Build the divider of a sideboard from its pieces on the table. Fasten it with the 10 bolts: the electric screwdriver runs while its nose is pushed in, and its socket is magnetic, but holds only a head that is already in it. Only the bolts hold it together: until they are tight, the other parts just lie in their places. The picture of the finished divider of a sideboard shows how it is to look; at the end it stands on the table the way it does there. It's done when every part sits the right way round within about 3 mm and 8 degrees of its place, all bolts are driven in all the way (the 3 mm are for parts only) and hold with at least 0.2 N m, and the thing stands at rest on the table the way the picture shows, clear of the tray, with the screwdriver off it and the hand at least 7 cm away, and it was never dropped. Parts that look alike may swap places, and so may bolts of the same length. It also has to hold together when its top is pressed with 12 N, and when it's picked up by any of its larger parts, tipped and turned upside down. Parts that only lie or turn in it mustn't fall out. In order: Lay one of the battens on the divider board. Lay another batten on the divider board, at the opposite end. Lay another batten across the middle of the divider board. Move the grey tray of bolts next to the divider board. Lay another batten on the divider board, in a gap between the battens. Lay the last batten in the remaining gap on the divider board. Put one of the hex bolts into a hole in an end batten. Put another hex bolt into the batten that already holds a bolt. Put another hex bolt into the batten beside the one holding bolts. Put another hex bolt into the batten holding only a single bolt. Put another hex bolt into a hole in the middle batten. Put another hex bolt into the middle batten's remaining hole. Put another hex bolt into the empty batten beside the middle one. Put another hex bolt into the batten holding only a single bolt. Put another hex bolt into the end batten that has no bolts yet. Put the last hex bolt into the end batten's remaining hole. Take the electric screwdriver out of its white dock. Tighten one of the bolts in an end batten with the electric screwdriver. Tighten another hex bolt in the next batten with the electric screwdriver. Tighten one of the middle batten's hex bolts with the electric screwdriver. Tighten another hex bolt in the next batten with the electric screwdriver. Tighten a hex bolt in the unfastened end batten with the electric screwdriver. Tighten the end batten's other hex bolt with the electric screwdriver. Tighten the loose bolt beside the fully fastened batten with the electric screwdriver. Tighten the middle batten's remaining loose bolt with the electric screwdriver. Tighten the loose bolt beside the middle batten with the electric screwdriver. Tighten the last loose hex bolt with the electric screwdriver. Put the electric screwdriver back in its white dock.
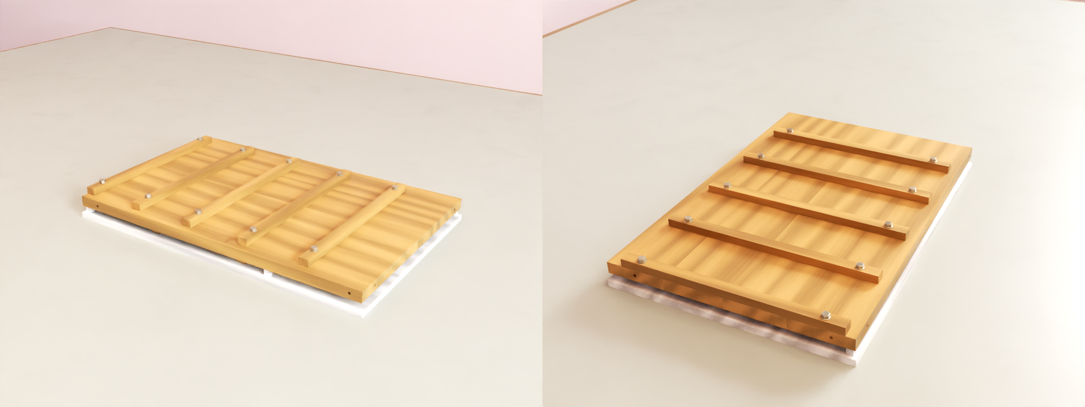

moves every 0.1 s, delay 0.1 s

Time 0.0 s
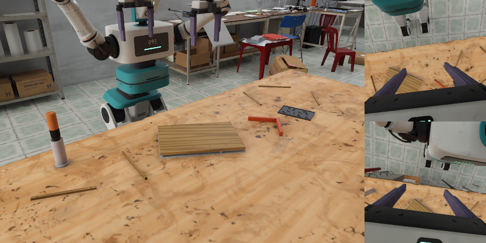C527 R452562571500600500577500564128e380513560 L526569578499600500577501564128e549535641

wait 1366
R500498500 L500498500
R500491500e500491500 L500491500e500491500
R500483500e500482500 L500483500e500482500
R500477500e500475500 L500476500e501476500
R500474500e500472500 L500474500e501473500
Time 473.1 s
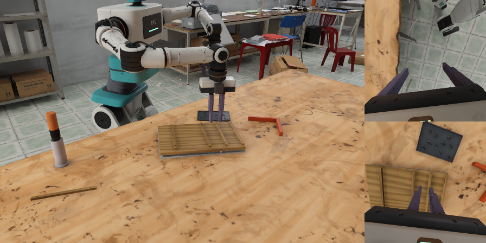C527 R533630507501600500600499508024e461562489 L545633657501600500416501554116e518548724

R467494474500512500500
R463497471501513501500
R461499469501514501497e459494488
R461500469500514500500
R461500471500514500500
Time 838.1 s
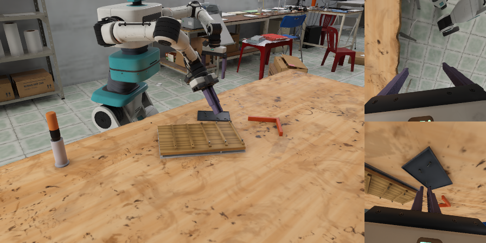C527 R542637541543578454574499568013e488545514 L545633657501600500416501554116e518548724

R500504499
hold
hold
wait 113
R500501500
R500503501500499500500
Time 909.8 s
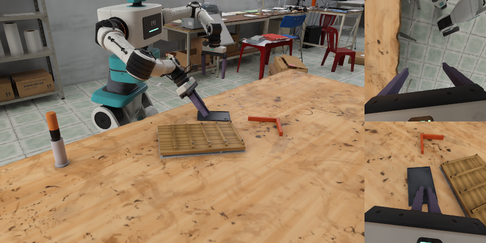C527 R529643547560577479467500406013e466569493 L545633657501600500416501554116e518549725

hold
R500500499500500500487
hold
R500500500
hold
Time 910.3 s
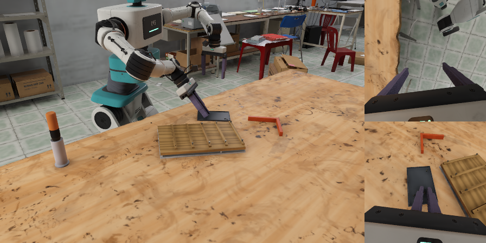C527 R529643547560577479467500406010e465569493 L545633657501600500416501554116e518549725

hold
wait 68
R500498500
R499496500
R499491499
R500485499500500501500
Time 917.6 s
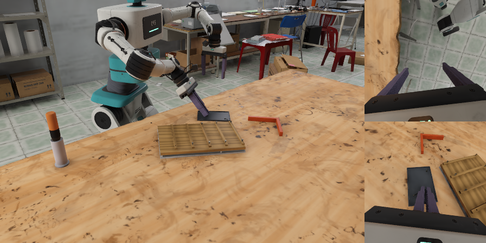C527 R528642547560577479467500406006e465569493 L545633657501600500416501554116e518549725

R499481497500499504500
R497480493499499508500
R493481488499498514500
R490484483499497520500e496471495
R487489479499496525500
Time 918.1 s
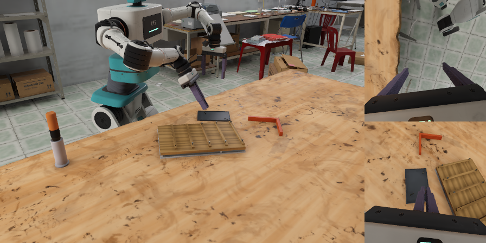C527 R526632543547586479470493405006e464561490 L545633657501600500416501554116e518549725

R484493476499494530500
R482495475500494532500
R482495475502494532500
R482497475504493532500
R482498476505493532500
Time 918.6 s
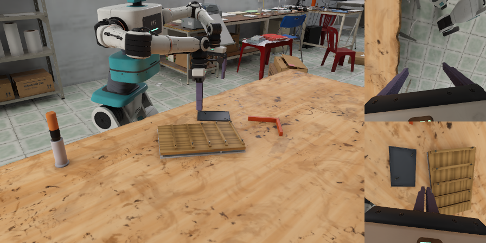C527 R518628529496598482488481403006e465551491 L545633657501600500416501554116e518548725

R482499476506493532500
R483500477506494531500e525503519
R485502479506495527500e525499522 Le500501500
R488504482506496522500e523500522
R491507487505497516500e518505519 Le499504501
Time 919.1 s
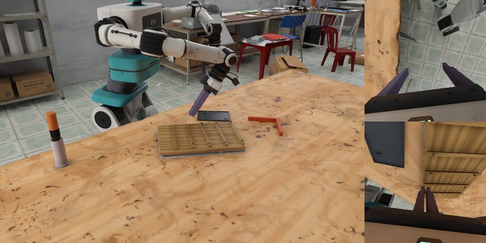C527 R509628518448585489506491401006e477552500 L545633657501600500416501554116e518548724

R494508491503498511500e514505515
R496512495502498506500
R499513498
R501508499
R501505500
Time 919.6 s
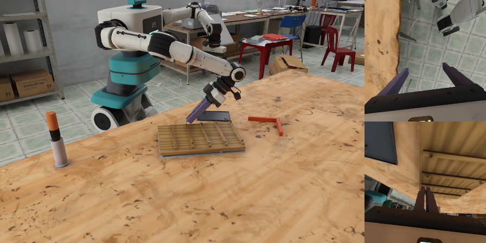C527 R506634514433574491511498401006e483556507 L545633657501600500416501554116e518549725

hold
hold
hold
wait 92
R500501500
hold
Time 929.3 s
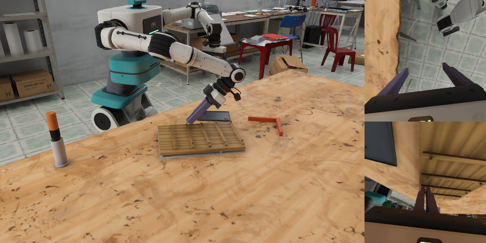C527 R507635514434574491511498401006e483556507 L545633657501600500416501554116e518549725

R499503499
R499504499
R500503500
R501502500
R500503500
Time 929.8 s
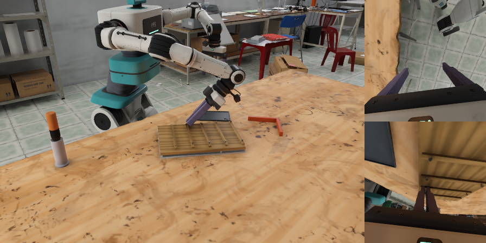C527 R506636513434574491511498401006e483557507 L545633657501600500416501554116e518549725

R500503500
R500503500
hold
hold
hold
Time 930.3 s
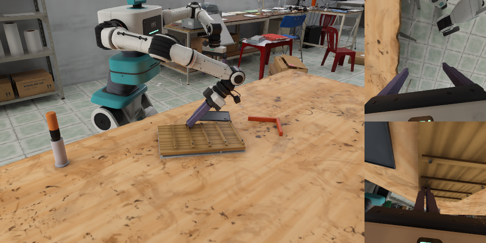C527 R506637514434574491511498401006e484558508 L545633657501600500416501554116e518549725

hold
hold
hold
hold
hold
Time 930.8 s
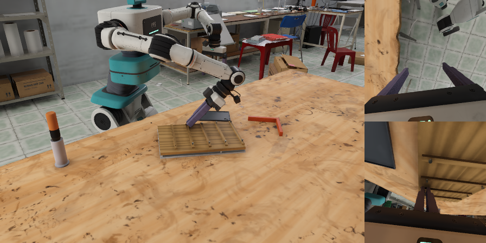C527 R506637513434574491511498401006e484558508 L545633657501600500416501554116e518549725

hold
hold
hold
hold
hold
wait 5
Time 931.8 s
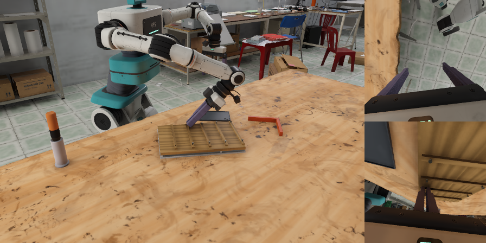C527 R506637513434574491511498401006e484558508 L545633657501600500416501554116e518549725

hold
hold
hold
hold
hold
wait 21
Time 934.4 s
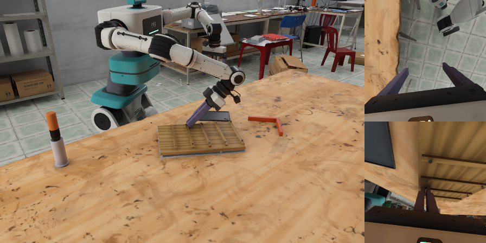C527 R506637513434574491511498401006e484558508 L545633657501600500416501554116e518549725

hold
hold
hold
hold
hold
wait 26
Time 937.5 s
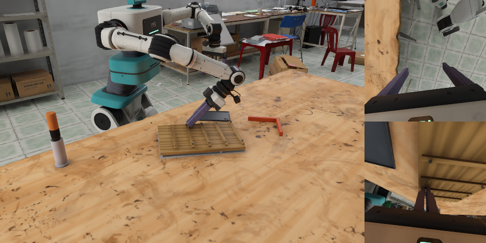C527 R506637513434574491511498401006e484558508 L545633657501600500416501554116e518549725

hold
hold
hold
hold
hold
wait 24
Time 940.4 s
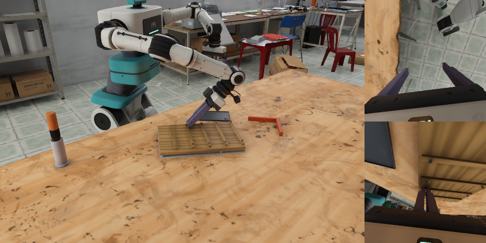C527 R506637513434574491511498401006e484558508 L545633657501600500416501554116e518549725

hold
hold
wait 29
R500500500500500500514
R500501500500500500509
hold
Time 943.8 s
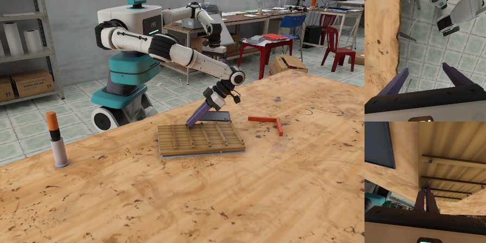C527 R506637513434574491511498401006e484558508 L545633657501600500416501554116e518549725

hold
hold
hold
hold
hold
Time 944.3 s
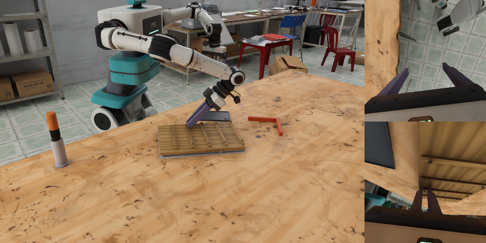C527 R506638513434574491511498401015e484558508 L545633657501600500416501554116e518549725

hold
hold
R501500500
R501499500
R502495500
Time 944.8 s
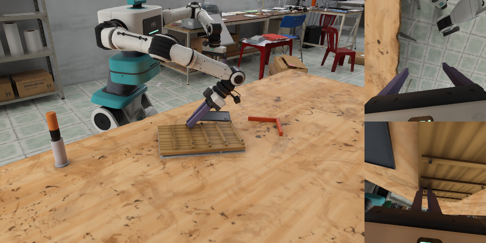C527 R507638513434574491511498401015e484558508 L545633657501600500416501554116e518549725

R502491500
R504487501499501499500
R505484503497502498500
R506484506493503496500
R507486510489505493500
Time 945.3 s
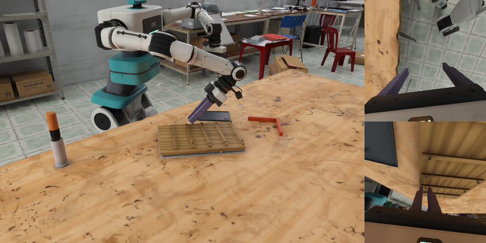C527 R508632514435575491509496401015e484555508 L545633657501600500416501554116e518549725

R509489515485507489500
R510493519481510485500
R510497522478512482503
R510500523477514480500
R510501524478515478500
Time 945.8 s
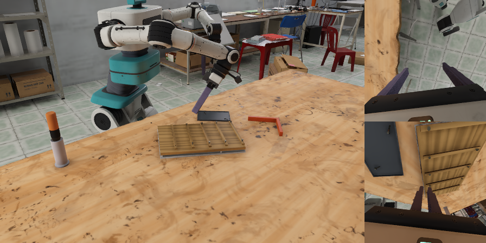C527 R512627521449583477493470405015e483545508 L545633657501600500416501554116e518549725

R510502524480515477495
R510502524482515475500
R511502524484515474500e510484522
R512502525485515473505
R512504525487515472500
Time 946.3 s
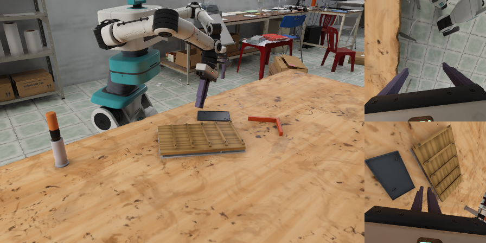C527 R518628535478586455451450429014e487536517 L545633657501600500416501554116e518549725

R512505525489515470500
R511506525491514470500
R510507525493512472500
R509509521495510475500
R506511516496508480500
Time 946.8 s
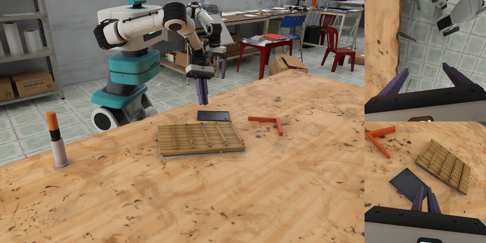C527 R524630549509578439414476456013e495535535 L545633657501600500416501554116e518549725

R504513510497506486500
R503514506499503491500
R501514502500501496500e503514503
R500511501
R500507500e501512495
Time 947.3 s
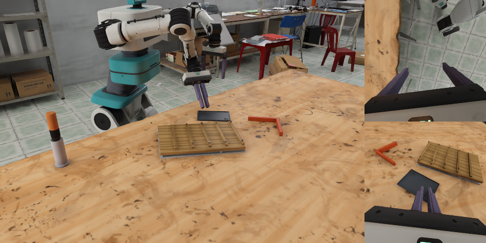C527 R527638556524570433406500467013e498542544 L545633657501600500416501554116e518550725

R500503500
hold
hold
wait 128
R500501500
R500503500
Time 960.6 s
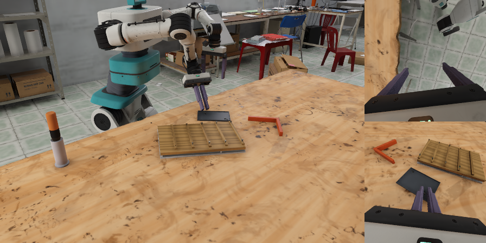C527 R527640556524570433406500467013e499545543 L545633657501600500416501554116e518550725

R500505500
R500506500
R500506500
R500505500
R500503500
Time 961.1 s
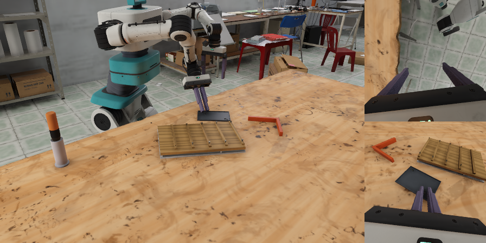C527 R527642555524570433406500467013e499547543 L545633657501600500416501554116e518550725

hold
R500501500500499500487
hold
hold
hold
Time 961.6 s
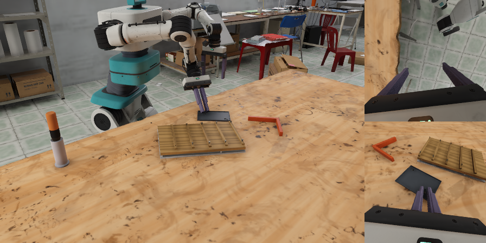C527 R527643555524570433406500466013e499547544 L545633657501600500416501554116e518550725

hold
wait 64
R501500500
R501498500
R500495500
R500489500
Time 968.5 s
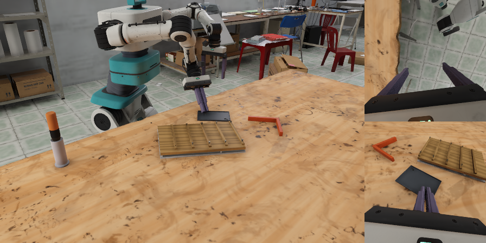C527 R527643556524570433406500466006e499547543 L545633657501600500416501554116e518550725

R499483498500500502500
R497480492501499505500
R494479485501496509500
R490481477503494514500
R487485469504492519500
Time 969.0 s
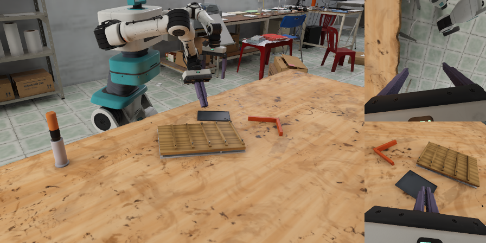C527 R525634552521573435407494463006e496540537 L545633657501600500416501554116e518550725

R485490460506490523500
R483494455508488525500
R482496453509486526500
R482497454510485525500
R482496454511485524500
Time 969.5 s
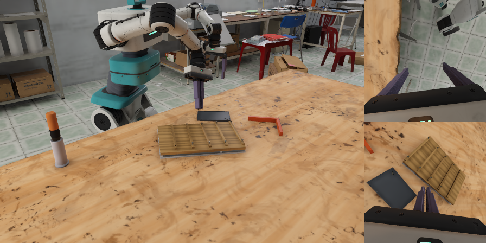C527 R517628530500585447427463443006e482533512 L545633657501600500416501554116e518550725

R482496454512485523500
R482497455514484523500e473504475
R482499455515484522500
R482500456517484520500
R482500456518484519500
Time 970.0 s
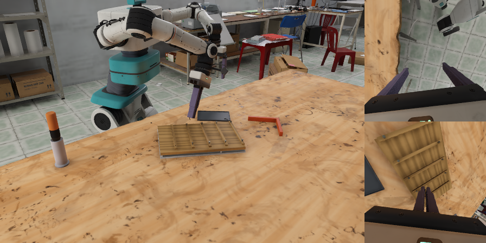C527 R508627505474590465466457417006e466535495 L545633657501600500416501554116e518549725

R483499455519484518500
R484500457519484516500
R485503461518486514500
R487506467515488511500
R491510475512491508500
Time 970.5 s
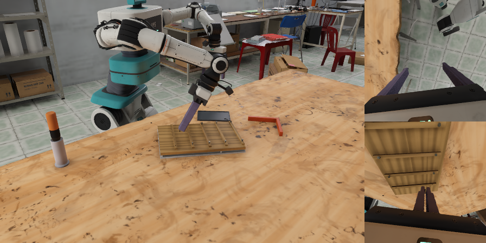C527 R499627482451586486501485401006e462544490 L545633657501600500416501554116e518550725

R494512484508494505500
R498512492503496503500
R500511498501498501500
R501508500
R501505500
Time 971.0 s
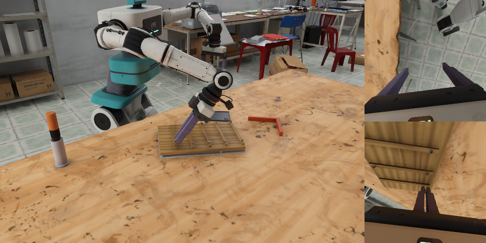C527 R496633474444583493512499401006e465550491 L545633657501600500416501554116e518549725

hold
hold
hold
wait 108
R500501501
R500502501
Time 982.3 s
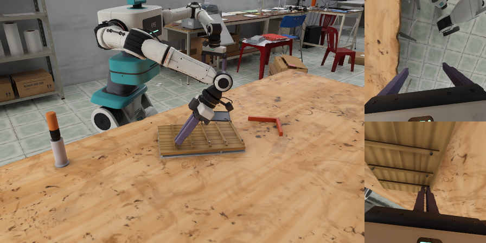C527 R496634474444583493512499401006e466551491 L545633657501600500416501554116e518549725

R500503501
R500504500
R500504500
R500503501
R500502501
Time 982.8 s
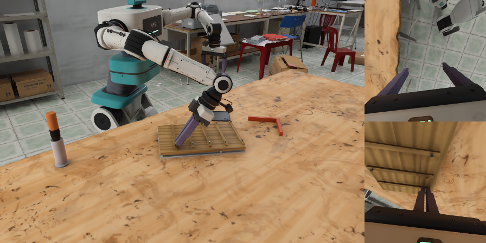C527 R496636474444583493512499401006e466552491 L545633657501600500416501554116e518549725

R500502500
R500502500
hold
hold
hold
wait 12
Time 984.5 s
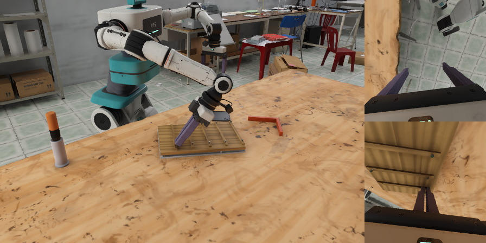C527 R496636474444583493512499401006e466552492 L545633657501600500416501554116e518549725

hold
hold
hold
hold
hold
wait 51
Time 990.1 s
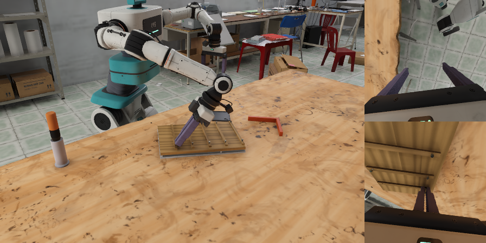C527 R496636474444583493512499401006e466552492 L545633657501600500416501554116e518549725

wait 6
R500501500
R500500500
R500499500
R500497500
hold
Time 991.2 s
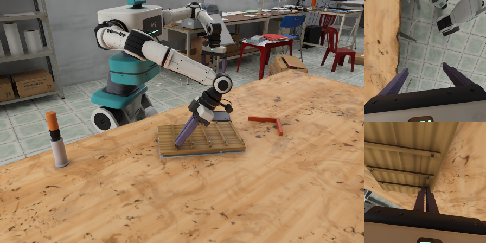C527 R496636474444583493512499401006e466552491 L545633657501600500416501554116e518550725

hold
hold
R499501499
R500502499
R500503500
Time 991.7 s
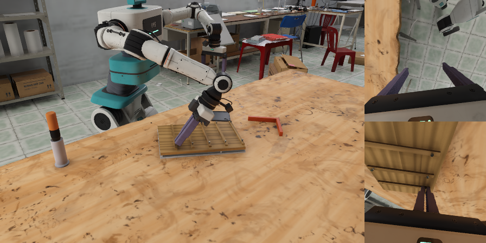C527 R496636474444583493512499401006e466551491 L545633657501600500416501554116e518549725

R500503500
R500502500
hold
hold
hold
hold
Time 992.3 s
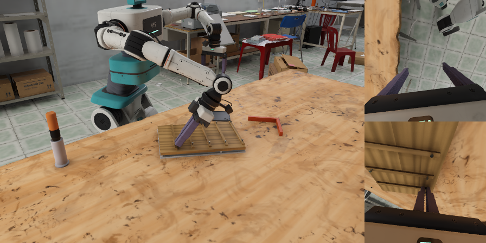C527 R496637474444583493512499401006e466552491 L545633657501600500416501554116e518549725

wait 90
R500501500
hold
R500501500500500500514
R500502500500500500509
hold
R500501500
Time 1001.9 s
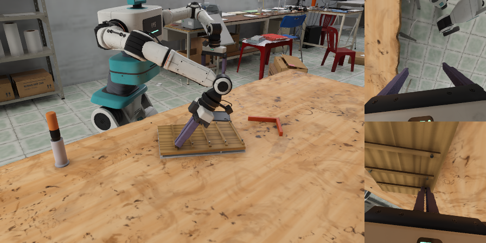C527 R496637474444583493512499401012e466552491 L545633657501600500416501554116e518549725

R500501500
hold
R501499500
R501496500
R502492501500500500503
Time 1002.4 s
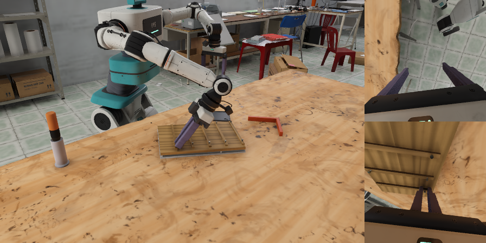C527 R496638474444583493512499401015e466553492 L545633657501600500416501554116e518549725

R504487502500499500500
R507484504502497499496e501488502
R511482510505493498500
R516484517508487496491
R523488525512481494500
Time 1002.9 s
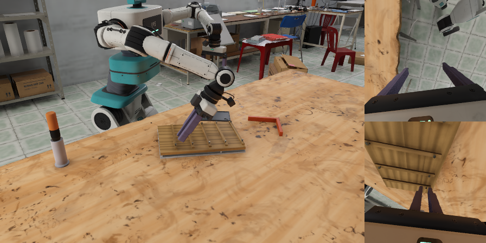C527 R499631476446584493517502402018e467548492 L545633657501600500416501554116e518549725

R529491532514475493489
R534495537516470492500
R536499540517467491495
R536502542516465490500
R536504542515465490500
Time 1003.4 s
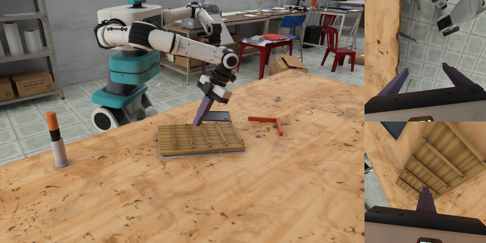C527 R515627495462592493563521425000e469545495 L545633657501600500416501554116e518549725

R537506543513464490500
R537508543511464489500e513502511
R537508543510464489500
R536508541508464489500
R534510539506466489500
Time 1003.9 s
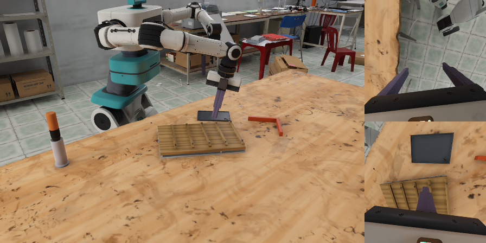C527 R535630518483598497598517488000e477547501 L545633657501600500416501554116e518550725

R529512535505470491500
R523513527503476493500
R516514518502483494500
R509514510501491496500
R504512505501496498500
